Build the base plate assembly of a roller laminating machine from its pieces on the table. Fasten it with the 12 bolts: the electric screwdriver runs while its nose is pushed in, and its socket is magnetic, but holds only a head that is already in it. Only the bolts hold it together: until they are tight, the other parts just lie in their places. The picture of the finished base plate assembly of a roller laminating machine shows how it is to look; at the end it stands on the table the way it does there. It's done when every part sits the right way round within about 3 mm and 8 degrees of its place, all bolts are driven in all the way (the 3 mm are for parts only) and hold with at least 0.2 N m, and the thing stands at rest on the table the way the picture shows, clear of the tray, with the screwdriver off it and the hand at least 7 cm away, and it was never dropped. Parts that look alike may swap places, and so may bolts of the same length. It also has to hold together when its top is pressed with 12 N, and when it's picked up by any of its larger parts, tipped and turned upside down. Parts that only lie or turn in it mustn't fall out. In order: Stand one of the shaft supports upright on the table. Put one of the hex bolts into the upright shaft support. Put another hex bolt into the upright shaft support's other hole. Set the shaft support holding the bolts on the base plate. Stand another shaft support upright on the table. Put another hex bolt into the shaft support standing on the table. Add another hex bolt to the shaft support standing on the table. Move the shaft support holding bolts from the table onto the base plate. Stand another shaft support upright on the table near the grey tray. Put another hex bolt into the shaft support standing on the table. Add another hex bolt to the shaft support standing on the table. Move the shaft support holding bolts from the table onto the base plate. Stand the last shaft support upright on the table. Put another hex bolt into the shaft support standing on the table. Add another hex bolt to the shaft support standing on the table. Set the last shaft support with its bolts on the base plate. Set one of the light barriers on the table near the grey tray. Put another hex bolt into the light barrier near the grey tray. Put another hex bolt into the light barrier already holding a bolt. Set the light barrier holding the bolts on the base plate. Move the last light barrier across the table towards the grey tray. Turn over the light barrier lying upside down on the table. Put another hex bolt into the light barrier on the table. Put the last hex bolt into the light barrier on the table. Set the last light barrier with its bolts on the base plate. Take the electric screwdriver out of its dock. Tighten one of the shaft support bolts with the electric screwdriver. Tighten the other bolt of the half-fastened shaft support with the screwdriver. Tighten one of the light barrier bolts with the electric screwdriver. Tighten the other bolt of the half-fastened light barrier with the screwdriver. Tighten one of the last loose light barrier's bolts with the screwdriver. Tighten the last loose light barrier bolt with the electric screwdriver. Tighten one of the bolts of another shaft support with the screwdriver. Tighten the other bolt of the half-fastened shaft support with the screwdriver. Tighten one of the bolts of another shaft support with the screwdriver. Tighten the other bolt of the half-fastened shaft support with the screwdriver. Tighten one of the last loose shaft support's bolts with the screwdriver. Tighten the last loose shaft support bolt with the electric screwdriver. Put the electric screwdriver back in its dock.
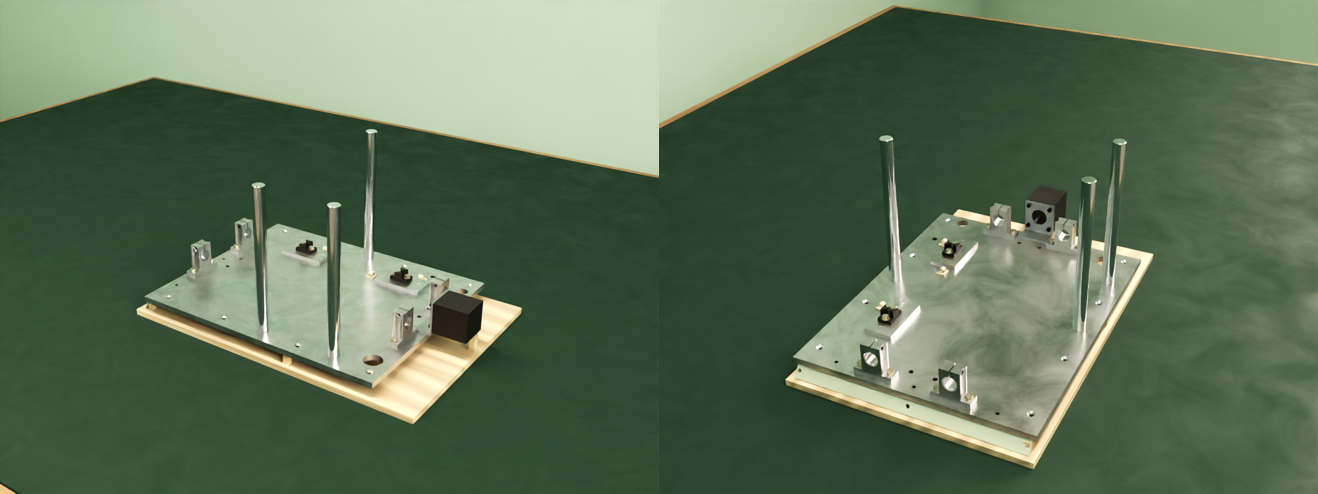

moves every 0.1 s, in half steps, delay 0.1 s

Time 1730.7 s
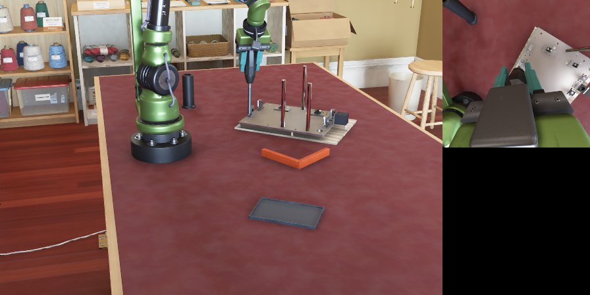C522 R522613690491592537598501521037e467525634

hold
hold
hold
hold
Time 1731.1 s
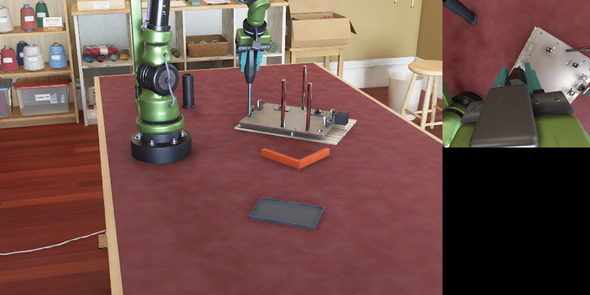C522 R522613690491592537598501521037e467525634

hold
hold
hold
hold
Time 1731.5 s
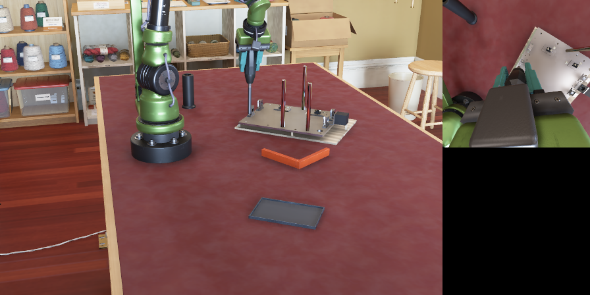C522 R522613690491592537598501521037e467525634

hold
hold
hold
hold
